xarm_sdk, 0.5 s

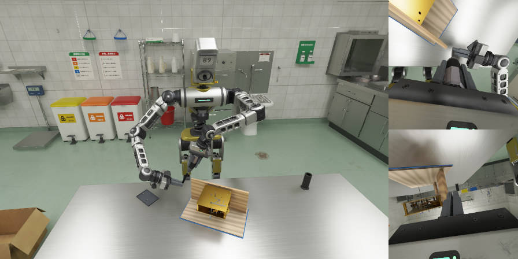R 422 -172 855, 0 91 -41, -100 0 0, 3. L 424 -105 987, 1 -41 -91, 1 -91 41, 33. Base. Camera 1336 -185 1650, -89 9 -44, 10 99 0
right.set_servo_cartesian([422.2, -172.4, 855.2, -179.7, 65.6, -89.7])
right.set_gripper_position(21)
left.set_servo_cartesian([424.3, -105.1, 987.4, 155.9, -0.3, 0.6])
left.set_gripper_position(251)
base.move(0.0, 0.0, 0.0)

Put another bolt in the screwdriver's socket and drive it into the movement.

right.set_servo_cartesian([422.4, -170.6, 858.0, -179.4, 66.2, -89.3])
right.set_gripper_position(42)
left.set_servo_cartesian([423.4, -104.8, 990.1, 155.8, -0.4, 0.6])
left.set_gripper_position(176)
